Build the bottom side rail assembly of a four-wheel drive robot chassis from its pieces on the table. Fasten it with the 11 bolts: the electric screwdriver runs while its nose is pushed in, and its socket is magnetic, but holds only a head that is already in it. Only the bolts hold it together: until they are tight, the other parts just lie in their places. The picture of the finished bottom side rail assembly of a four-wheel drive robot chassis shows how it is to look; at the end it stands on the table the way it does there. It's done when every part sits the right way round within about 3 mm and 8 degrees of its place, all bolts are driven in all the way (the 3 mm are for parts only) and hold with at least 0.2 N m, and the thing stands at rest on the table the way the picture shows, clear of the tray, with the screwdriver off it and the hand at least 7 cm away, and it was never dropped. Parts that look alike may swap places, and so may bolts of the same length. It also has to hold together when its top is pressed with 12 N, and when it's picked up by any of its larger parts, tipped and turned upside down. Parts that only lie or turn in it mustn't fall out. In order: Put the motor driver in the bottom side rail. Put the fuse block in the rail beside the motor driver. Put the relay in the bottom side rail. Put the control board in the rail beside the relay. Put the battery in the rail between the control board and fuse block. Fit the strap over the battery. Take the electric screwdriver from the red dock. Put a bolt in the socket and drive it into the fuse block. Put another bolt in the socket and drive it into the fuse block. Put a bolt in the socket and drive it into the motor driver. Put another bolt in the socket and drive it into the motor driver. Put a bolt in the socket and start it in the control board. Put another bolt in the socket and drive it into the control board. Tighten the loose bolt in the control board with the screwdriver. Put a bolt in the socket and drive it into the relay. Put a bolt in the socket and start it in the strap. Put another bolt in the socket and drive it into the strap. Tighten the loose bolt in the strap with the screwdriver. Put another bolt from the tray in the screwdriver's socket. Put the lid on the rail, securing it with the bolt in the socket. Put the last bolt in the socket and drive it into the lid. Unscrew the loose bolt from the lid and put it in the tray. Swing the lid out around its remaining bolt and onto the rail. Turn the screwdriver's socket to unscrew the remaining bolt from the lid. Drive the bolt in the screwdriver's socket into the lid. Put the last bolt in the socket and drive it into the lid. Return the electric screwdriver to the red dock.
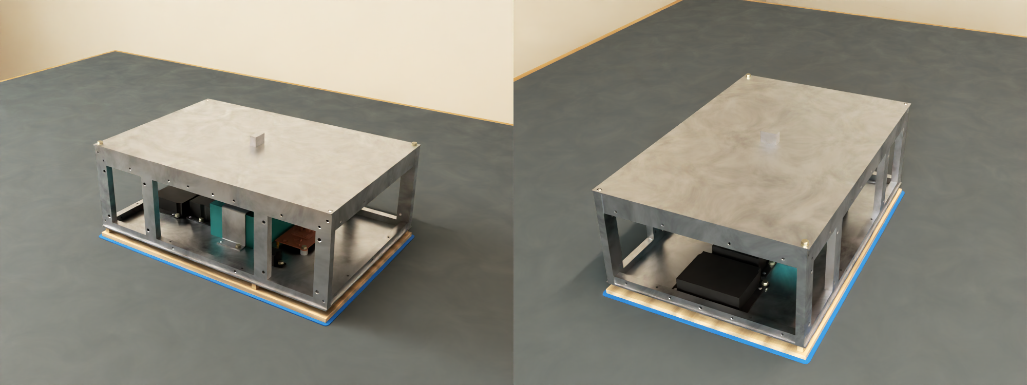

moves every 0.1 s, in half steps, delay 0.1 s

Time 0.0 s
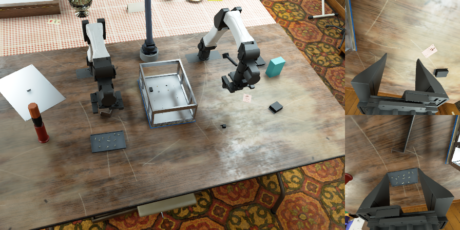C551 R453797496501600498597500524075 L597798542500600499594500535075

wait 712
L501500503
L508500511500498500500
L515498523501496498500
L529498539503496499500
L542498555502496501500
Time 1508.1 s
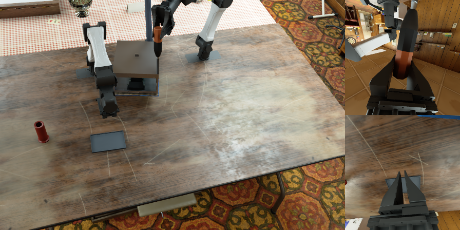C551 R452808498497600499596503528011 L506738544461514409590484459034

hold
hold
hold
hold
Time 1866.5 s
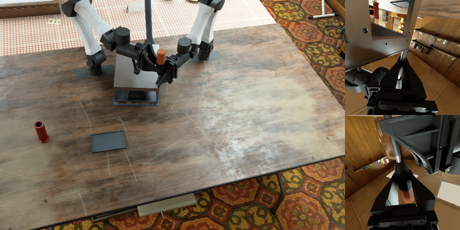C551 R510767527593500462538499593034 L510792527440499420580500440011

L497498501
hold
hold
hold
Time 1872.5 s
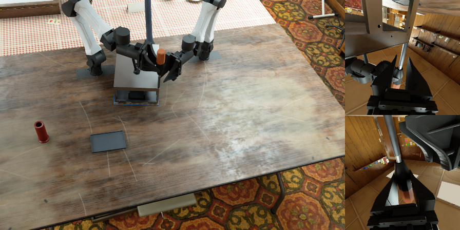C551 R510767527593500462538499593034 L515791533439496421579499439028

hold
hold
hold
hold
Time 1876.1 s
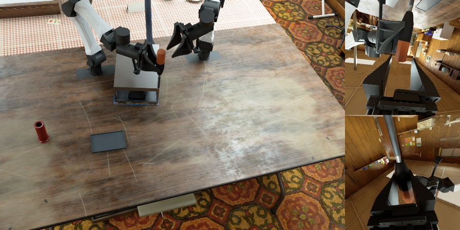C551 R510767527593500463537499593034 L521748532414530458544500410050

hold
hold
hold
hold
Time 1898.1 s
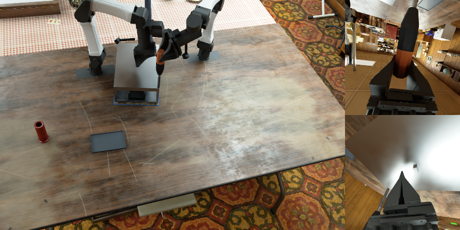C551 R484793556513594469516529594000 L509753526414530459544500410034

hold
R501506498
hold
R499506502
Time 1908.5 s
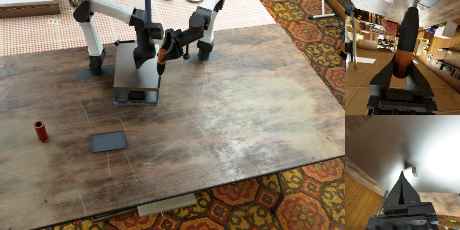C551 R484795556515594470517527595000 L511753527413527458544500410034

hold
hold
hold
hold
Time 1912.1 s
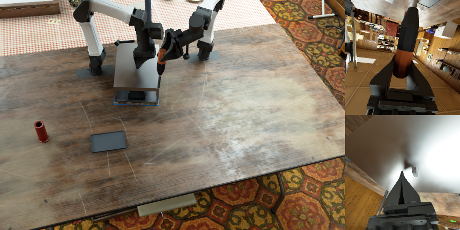C551 R484795556515594470517527595000 L511753527413527458544500410034

hold
hold
hold
hold
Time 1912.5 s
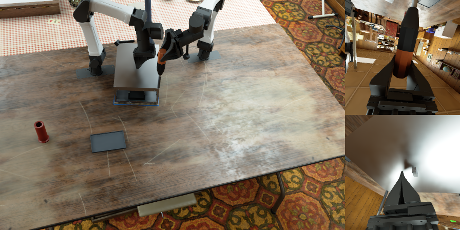C551 R484795556515594470517527595000 L511753527413527458544500410034

hold
hold
hold
hold
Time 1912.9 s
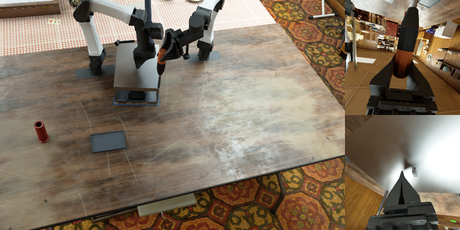C551 R484795556515594470517527595000 L511753527413527458544500410034

hold
hold
hold
hold
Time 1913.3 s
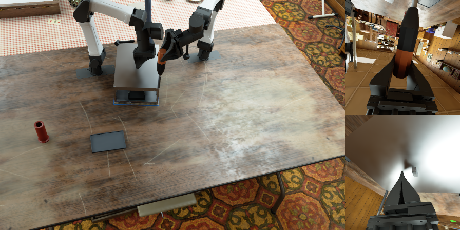C551 R484795556515594470517527595000 L511753527413527458544500410034

hold
hold
hold
hold
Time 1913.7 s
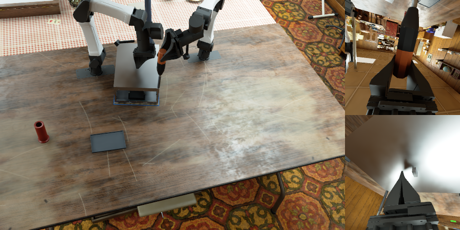C551 R484795556515594470517527595000 L511753527413527458544500410034

hold
hold
hold
hold
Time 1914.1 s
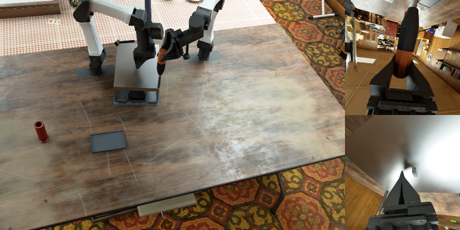C551 R484795556515594470517527595000 L511753527413527458544500410034

hold
hold
hold
hold
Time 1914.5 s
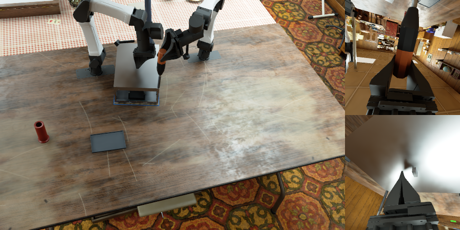C551 R484795556515594470517527595000 L511753527413527458544500410034

hold
hold
hold
hold
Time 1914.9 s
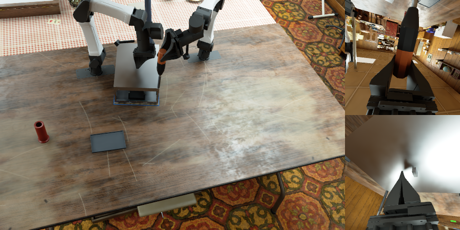C551 R484795556515594470517527595000 L511753527413527458544500410034

hold
hold
hold
hold
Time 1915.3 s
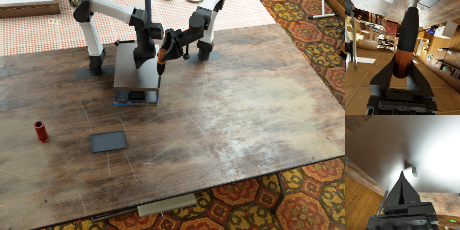C551 R484795556515594470517527595000 L511753527413527458544500410034

hold
hold
hold
hold
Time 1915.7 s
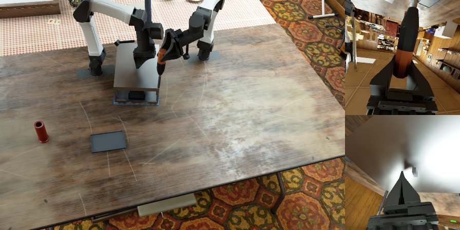C551 R484795556515594470517527595000 L511753527413527458544500410034

hold
hold
hold
hold
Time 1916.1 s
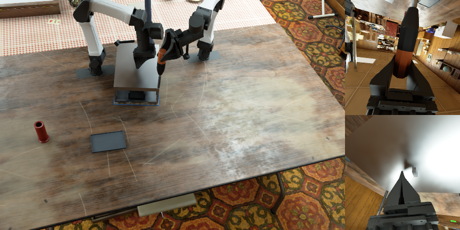C551 R484795556515594470517527595000 L511753527413526458544500410034

hold
hold
hold
hold
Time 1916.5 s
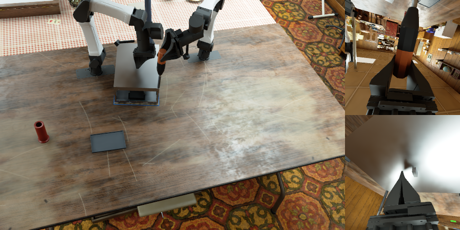C551 R484795556515594470517527595000 L511753527413526458544500410034

hold
hold
hold
hold
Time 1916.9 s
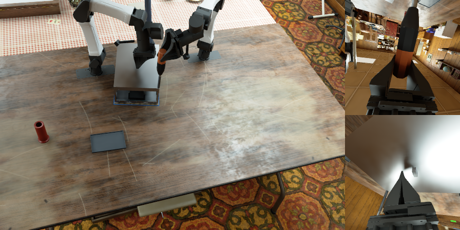C551 R484795556515594470517527595000 L511753527413526458544500410034

hold
hold
hold
hold
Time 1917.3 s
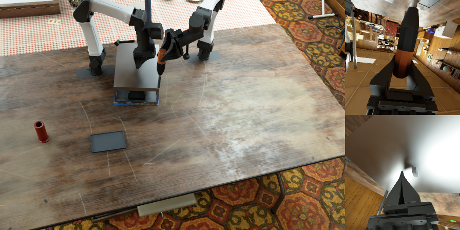C551 R484795556515594470517527595000 L511753527413526458544500410034

hold
hold
hold
hold
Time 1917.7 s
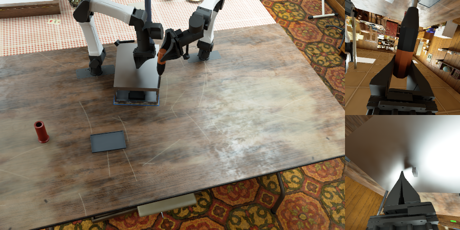C551 R484795556515594470517527595000 L511753527413526458544500410034

hold
hold
hold
hold
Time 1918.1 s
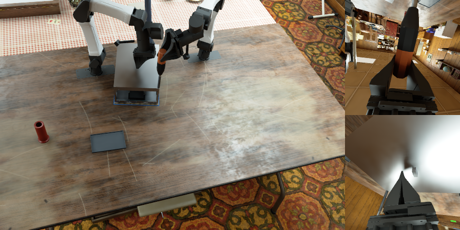C551 R484795556515594470517527595000 L511753527413526458544500410034

hold
hold
hold
hold
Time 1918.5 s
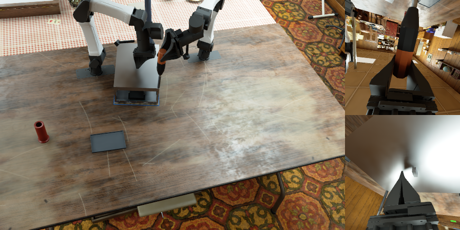C551 R484795556515594470517527595000 L511753527413526458544500410034

hold
hold
hold
hold
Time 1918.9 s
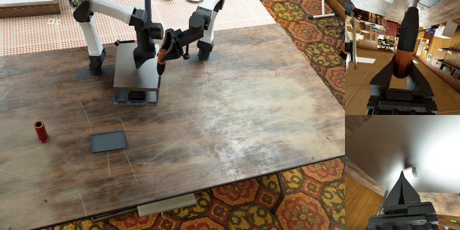C551 R484795556515594470517527595000 L511753527413526458544500410034

L489426490
L489430490469508513500
L491434491470508512500
L491438491472506511500
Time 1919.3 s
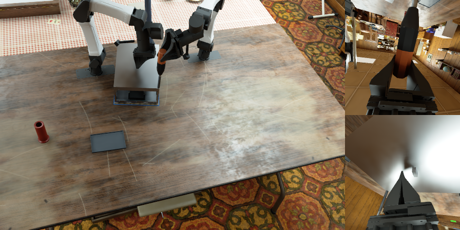C551 R484795556515594470517527595000 L511753527413526458544500410034

L493442492475506510500
L495446493
L496450496478506509500
L489450504478510509500
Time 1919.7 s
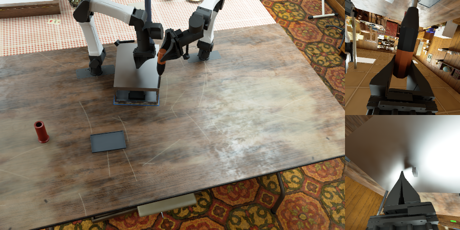C551 R484795556515594470517527595000 L511753527413527458544500410034

L485448512476514508500
L479448519475518510500
L475448523475522510500
L474448525475524510500
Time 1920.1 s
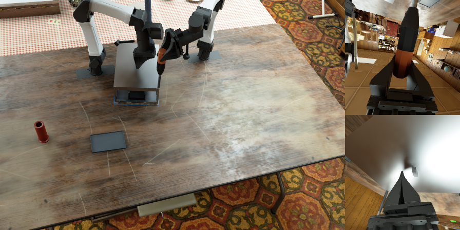C551 R484795556515594470517527595000 L511753527413526458543499410034

L469446529475526510500
L466446532475530510500
L462446535475532510500
L459446537475534510500
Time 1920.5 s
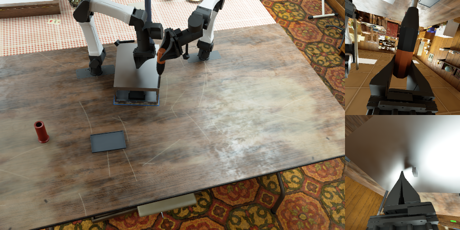C551 R484795556515594470517527595000 L510753528413527459542498409034

L458444539475534510500
L456444538475536510500
L455444540
L455442540
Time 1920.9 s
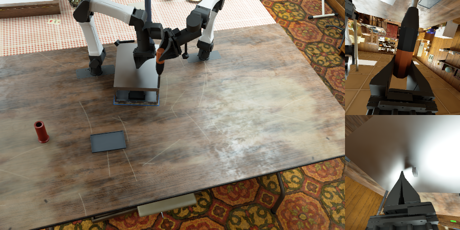C551 R484795556515594470517527595000 L509753528414529459542497409034

L453442539
L453440535474538512500
L453440530474538512500
L456438525473534513500
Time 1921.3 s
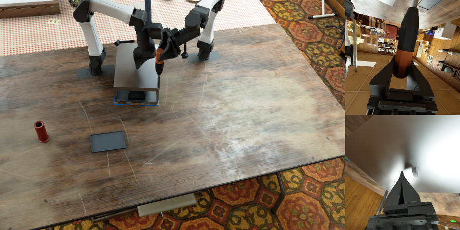C551 R484795556515594470517527595000 L508753527414531458543497410034

L459436520473532513500
R497520541 L460436513473528513500
L462436508472524515500
L467436499472520515500
